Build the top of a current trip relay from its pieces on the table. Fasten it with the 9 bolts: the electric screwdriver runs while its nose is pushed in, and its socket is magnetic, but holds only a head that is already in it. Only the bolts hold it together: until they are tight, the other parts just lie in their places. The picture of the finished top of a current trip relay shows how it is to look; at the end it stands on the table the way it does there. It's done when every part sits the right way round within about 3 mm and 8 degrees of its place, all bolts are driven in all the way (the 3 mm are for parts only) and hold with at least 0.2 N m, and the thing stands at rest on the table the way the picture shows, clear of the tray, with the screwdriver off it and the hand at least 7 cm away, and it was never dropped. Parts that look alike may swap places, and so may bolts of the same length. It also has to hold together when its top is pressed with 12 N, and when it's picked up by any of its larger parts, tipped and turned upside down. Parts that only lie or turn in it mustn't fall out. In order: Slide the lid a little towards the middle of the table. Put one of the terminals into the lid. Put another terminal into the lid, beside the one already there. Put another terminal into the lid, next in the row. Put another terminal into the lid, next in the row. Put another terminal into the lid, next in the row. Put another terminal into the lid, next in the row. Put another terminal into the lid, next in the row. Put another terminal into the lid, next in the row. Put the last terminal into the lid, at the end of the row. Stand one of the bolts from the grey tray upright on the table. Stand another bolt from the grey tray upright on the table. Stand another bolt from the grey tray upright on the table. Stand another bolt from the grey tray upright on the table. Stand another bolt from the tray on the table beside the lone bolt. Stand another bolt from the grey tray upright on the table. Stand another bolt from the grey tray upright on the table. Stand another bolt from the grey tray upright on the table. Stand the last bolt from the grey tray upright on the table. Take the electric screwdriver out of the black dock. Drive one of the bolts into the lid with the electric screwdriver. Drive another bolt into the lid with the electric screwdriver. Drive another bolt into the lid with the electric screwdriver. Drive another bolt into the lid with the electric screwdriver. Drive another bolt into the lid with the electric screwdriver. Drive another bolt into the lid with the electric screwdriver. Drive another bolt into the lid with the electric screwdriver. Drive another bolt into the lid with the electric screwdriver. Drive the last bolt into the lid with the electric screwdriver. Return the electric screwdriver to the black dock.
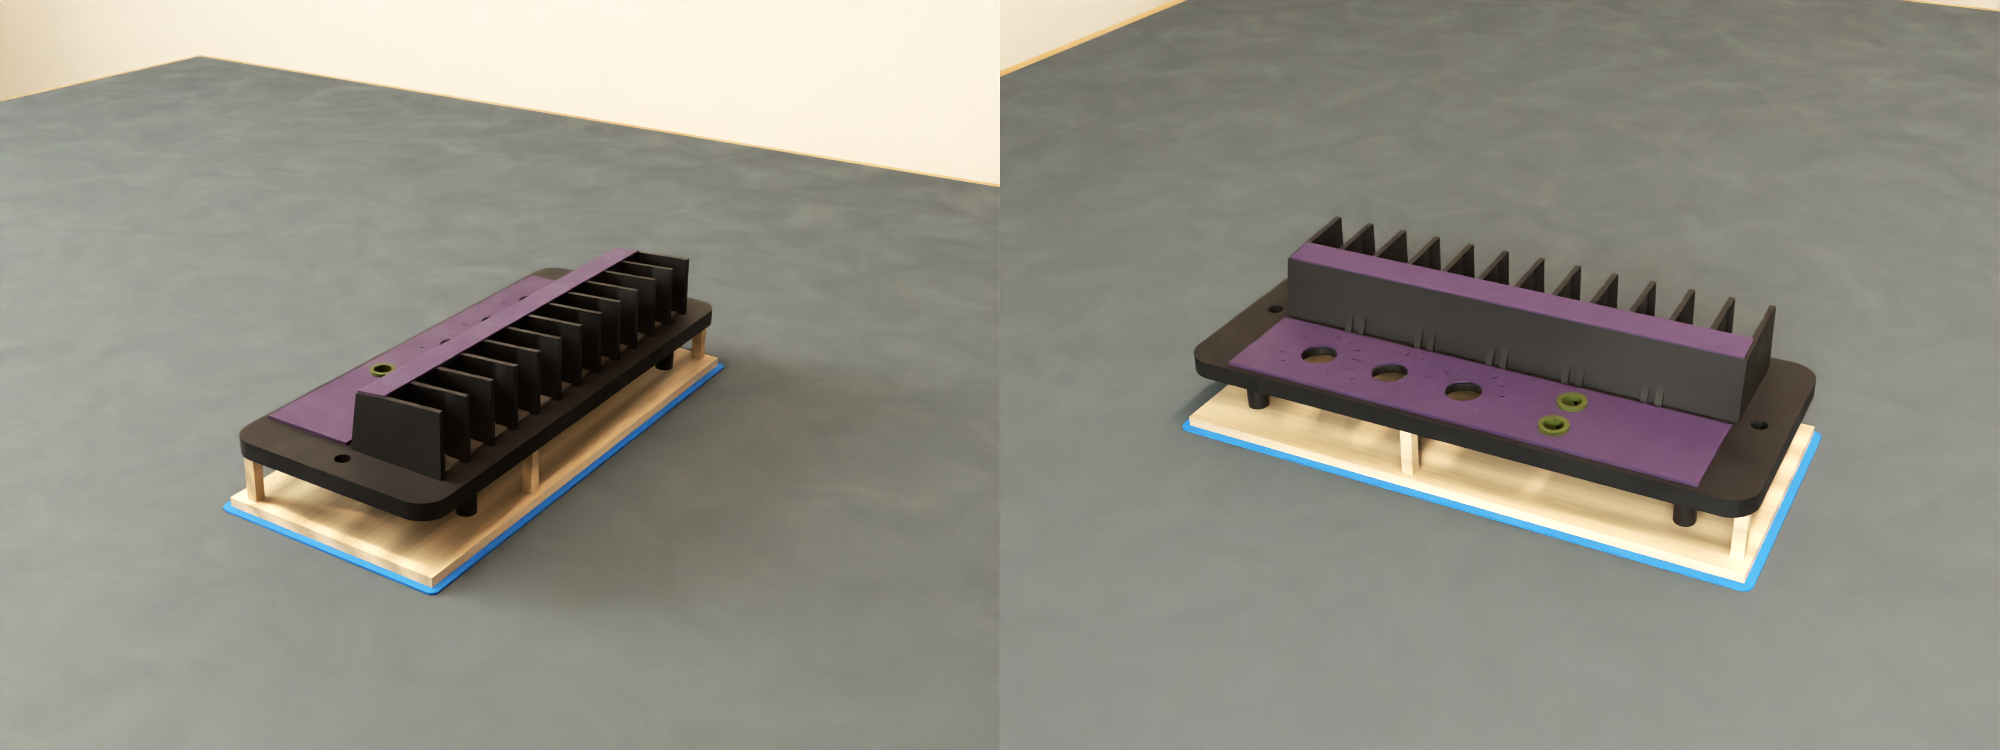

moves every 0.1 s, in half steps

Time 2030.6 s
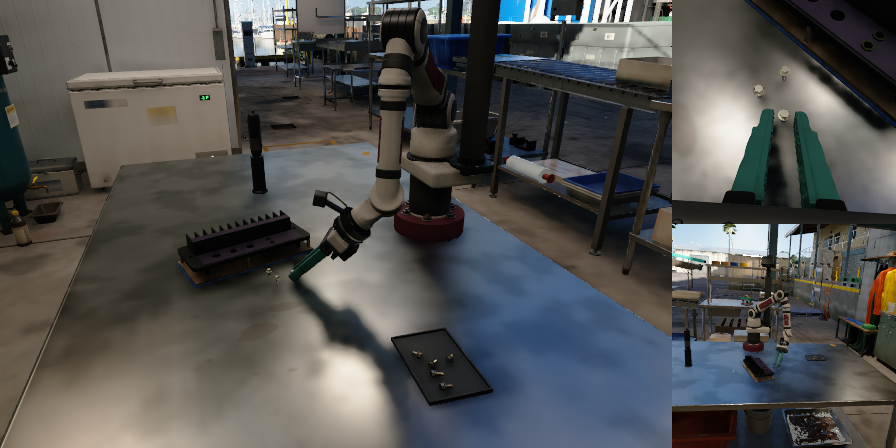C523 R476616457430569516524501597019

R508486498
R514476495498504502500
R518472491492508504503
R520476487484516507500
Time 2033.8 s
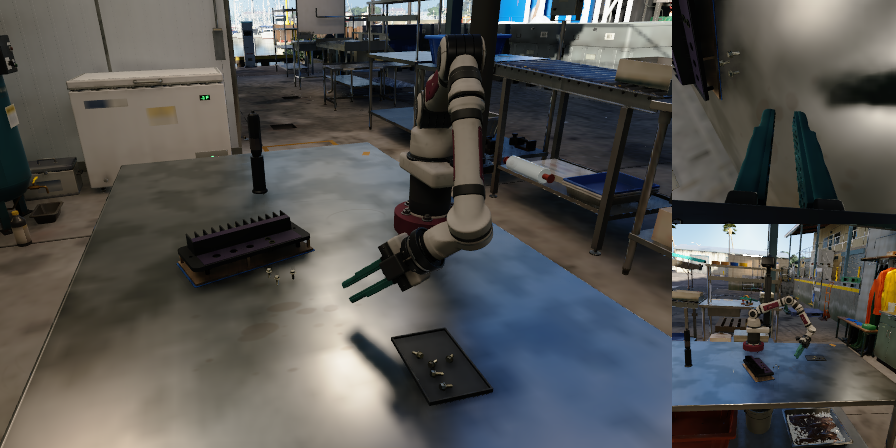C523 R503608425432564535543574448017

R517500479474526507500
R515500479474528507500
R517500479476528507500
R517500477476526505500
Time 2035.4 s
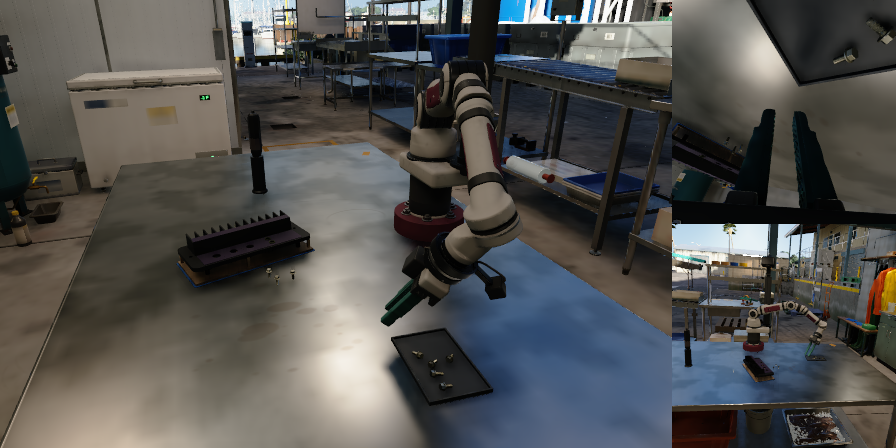C523 R518608407455581538463522410017

R519502475480532501500
R519500477480532499500
R519500477482532499500
R519500475482532499500
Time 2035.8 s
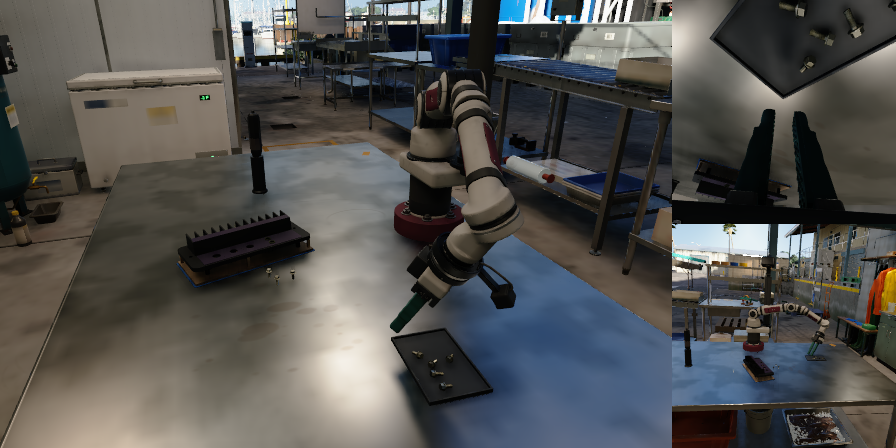C523 R522608402464586536442509419017

R519500475482534499500
R519500475484534497500
R517504475486532497500
R513510479488526496500
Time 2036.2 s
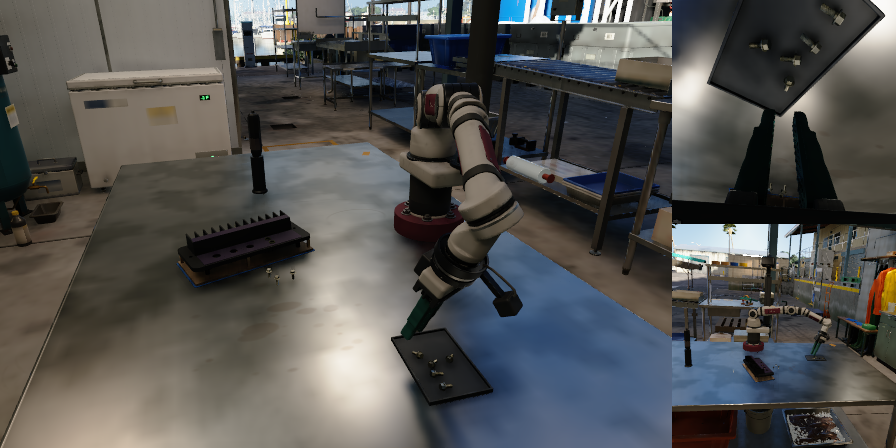C523 R526608397474591533423502436017

R511516484490520496500
R508520490494512498500
R504518494496506500500
R502516496
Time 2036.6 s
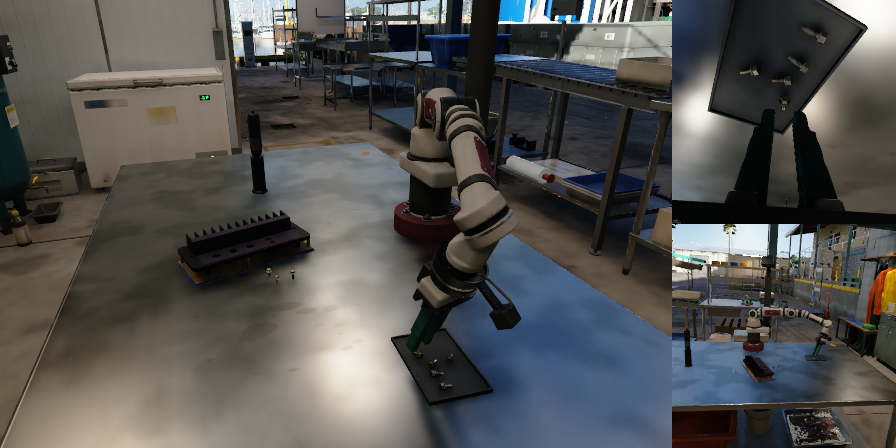C523 R527612395478592532417500444017

R502514498
R500510498
R500506500
hold
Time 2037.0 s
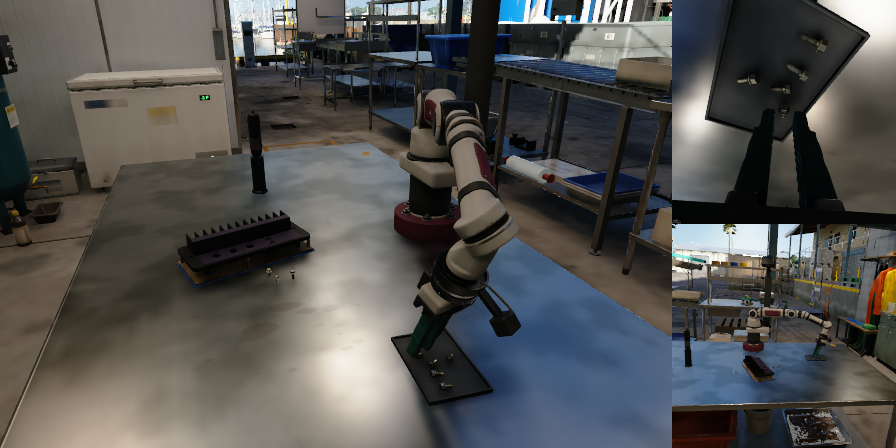C523 R527614394478593531417500444017

hold
hold
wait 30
R500502500
R500506498
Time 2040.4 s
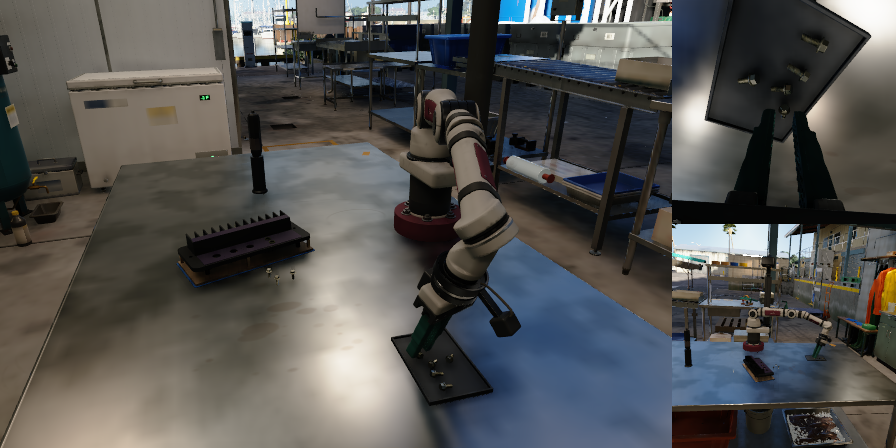C523 R527614394478593531417499444017

R500510498
R500510500
R500508502
R500506502
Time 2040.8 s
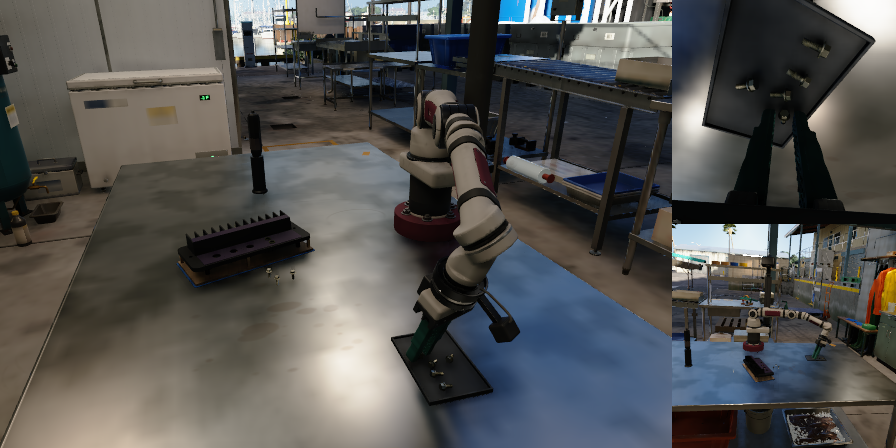C523 R527616394478593531417499444017

R500504500
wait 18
R500500500500500500497
hold
hold
